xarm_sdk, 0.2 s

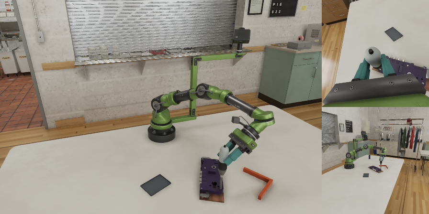R 533 94 182, 2 -76 -65, -100 -1 -2, 35. Camera 1160 -344 725, -88 26 -40, 29 96 -2
arm.set_servo_cartesian([532.8, 93.6, 181.8, -178.1, -49.3, -91.0])
arm.set_gripper_position(314)

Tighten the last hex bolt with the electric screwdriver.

arm.set_servo_cartesian([532.8, 93.7, 188.7, -178.1, -49.5, -91.1])
arm.set_gripper_position(233)
